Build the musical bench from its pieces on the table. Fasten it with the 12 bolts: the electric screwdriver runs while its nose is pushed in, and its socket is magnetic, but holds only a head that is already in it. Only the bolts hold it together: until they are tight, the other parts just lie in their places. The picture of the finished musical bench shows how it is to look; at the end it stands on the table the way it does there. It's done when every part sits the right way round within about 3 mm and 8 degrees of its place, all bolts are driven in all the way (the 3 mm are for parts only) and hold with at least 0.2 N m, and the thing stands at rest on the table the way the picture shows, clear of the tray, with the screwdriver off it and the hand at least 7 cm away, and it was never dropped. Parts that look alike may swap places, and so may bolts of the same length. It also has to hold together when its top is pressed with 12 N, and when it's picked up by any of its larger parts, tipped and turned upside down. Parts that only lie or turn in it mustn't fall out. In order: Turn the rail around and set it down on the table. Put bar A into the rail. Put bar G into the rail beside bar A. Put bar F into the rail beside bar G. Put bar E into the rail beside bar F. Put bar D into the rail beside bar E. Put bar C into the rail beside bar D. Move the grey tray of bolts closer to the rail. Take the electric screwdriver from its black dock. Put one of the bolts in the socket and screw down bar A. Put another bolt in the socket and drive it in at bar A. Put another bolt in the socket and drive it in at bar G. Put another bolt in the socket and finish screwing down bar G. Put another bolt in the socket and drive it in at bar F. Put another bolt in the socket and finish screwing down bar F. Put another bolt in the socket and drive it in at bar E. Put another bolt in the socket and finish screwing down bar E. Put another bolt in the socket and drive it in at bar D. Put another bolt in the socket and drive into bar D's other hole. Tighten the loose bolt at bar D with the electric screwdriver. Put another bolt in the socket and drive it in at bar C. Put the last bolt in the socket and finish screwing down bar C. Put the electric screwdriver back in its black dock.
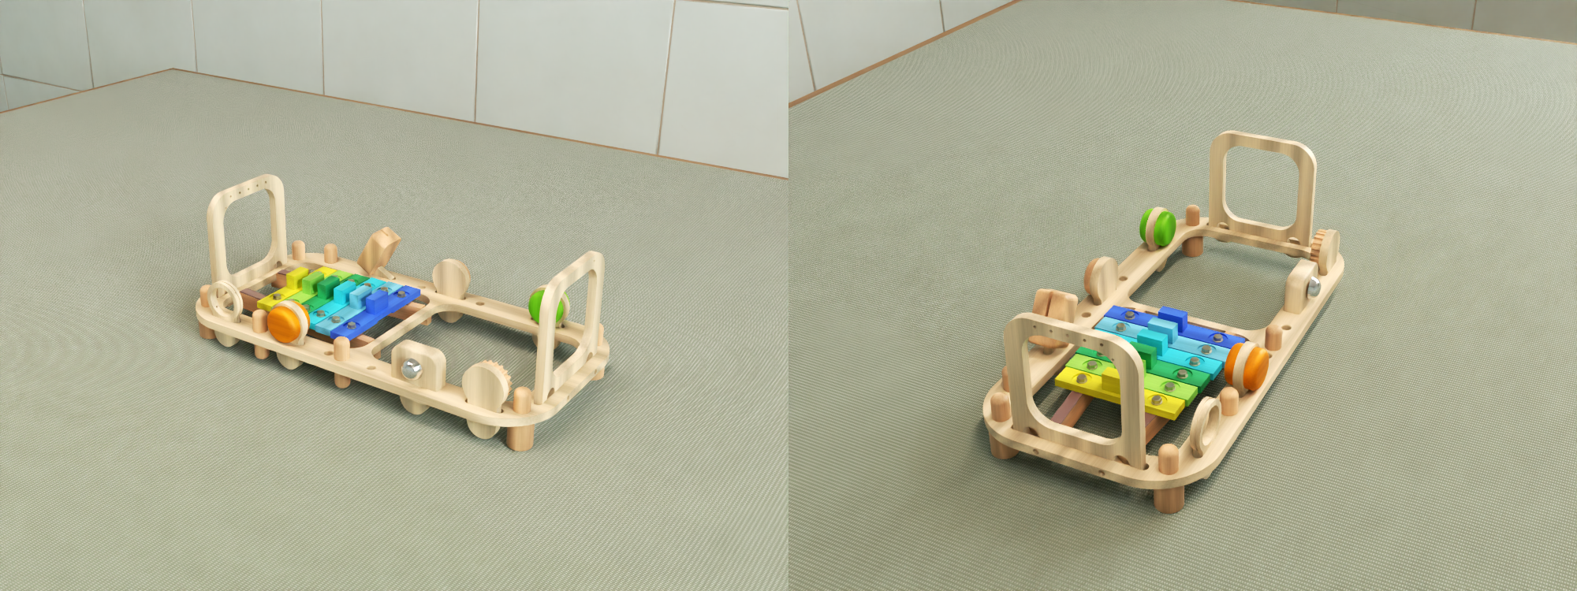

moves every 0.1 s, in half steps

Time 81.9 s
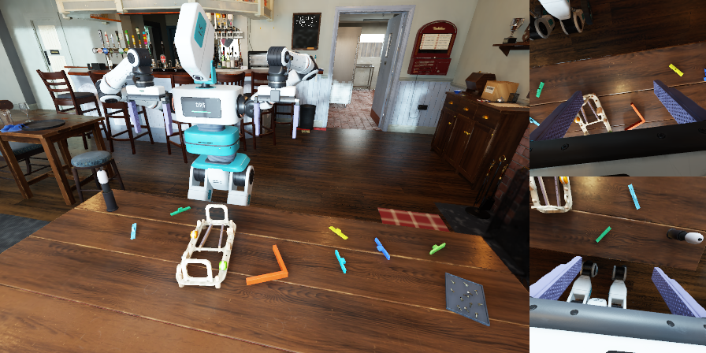C526 R394569495500600498402501519128e337535532 L510570483496600498598503479128e547513549

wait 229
R500498500 L500498500
R500486500 L500486500e500486500
R500468500e500468500 L500468500e500468500
R500456500e500454500 L500456500e500454500
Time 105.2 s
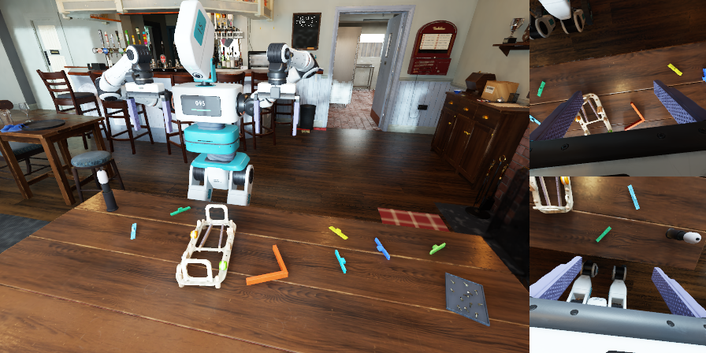C526 R394565495500600498402501519128e337532533 L510566483496600498598503479128e547509550

R500450500e500450500 L500450500e500448500
R500450500e498448500 L500450500e502448500
R500456500e498454500 L500456500e504454499
R500468500 L500468500e504464499
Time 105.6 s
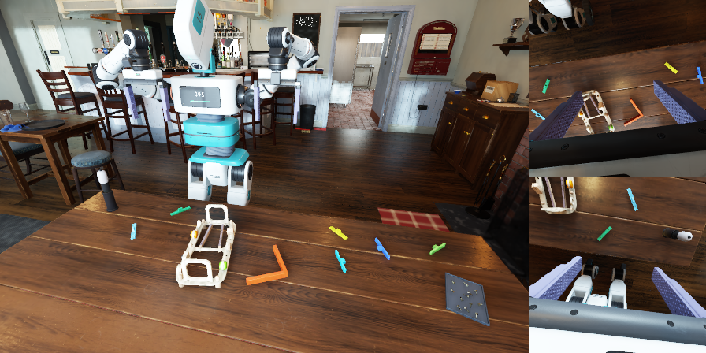C526 R394554495500600498402501519128e337521533 L510555483496600498598503479128e546498550

R500486500 L500486500
L500498500
hold
hold
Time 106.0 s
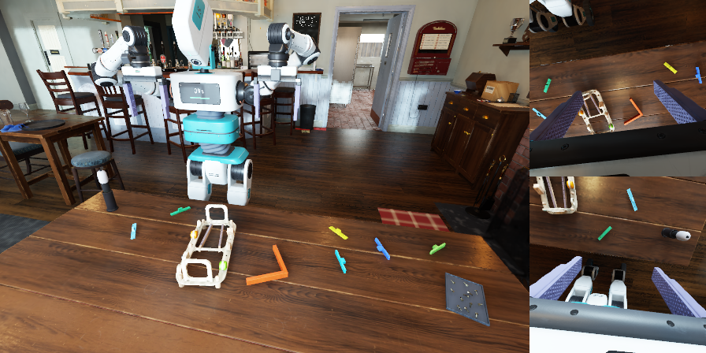C526 R394553495500600498402501520128e337519533 L510554483496600498598503479128e547496550

hold
R500498500
hold
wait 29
R502500500 B499500503
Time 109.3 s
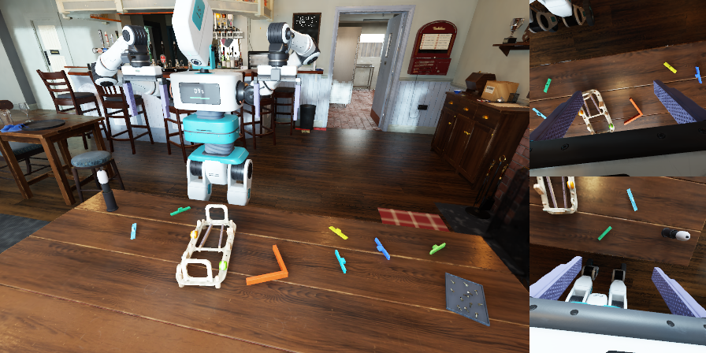C526 R394553495500600498402501519128e337518533 L510553483496600498598503479128e547496550

R507500497500498500500 L507500505500498500500 B496500511
R517500495500496500500 L520500514500496500500 B491500522
R530498493500492500500 L530500524500492500500 B486500533
R536498494500490500500 L535500531500490500500 B481499544
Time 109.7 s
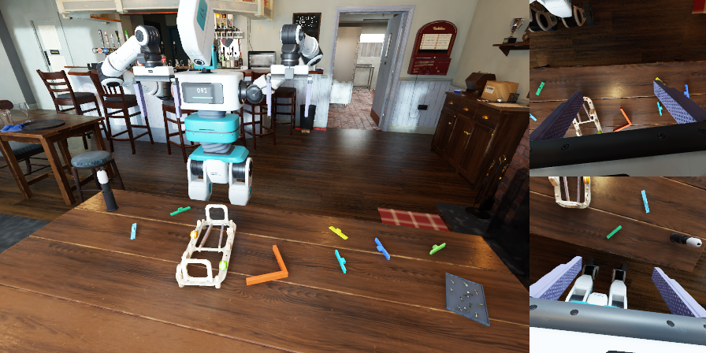C526 R408553495501600499400501507128e345518529 L524553498497600498600503492128e553498563

R536498494498492500500 L535500532500492500500 B477499553
R533500496498492500500 L531498532500492500500 B475499561
R531500497500492500500 L525498529500492500500 B473498567
R527500499500494500500 L520500526500494500500 B470498571
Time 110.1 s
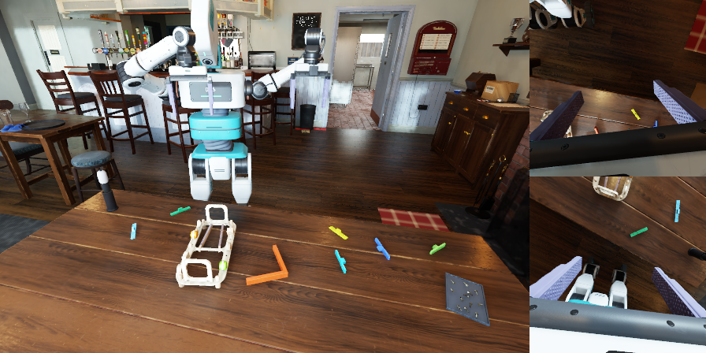C526 R437553504501600499402501481128e368517524 L549554537497600496598504517128e562504604

R518500501498496500500 L512500522502496498500 B469498574
R514498502498496500500 L509498518502496498500 B469498575
R508500501 L505498509 B469497574
B470498572
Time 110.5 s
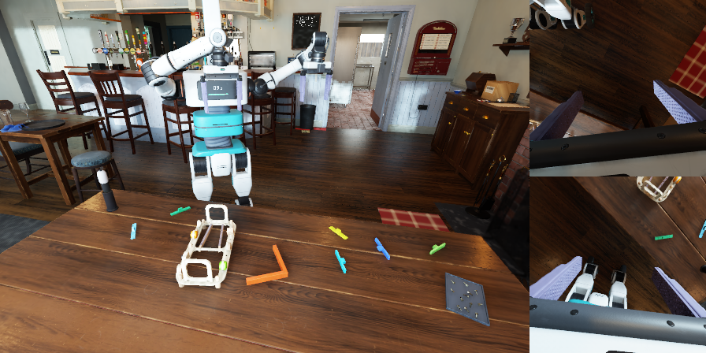C526 R462553522501600499410501457128e391517526 L562553583498600496591503542128e559507650

R494500499 L495500495 B473498568
R489500496500502500500 L494500487500502500500 B475498561
R481502491500506500500 L494500477500504500500 B478499553
R478502488500506500500 L493498470500506498500 B482500545
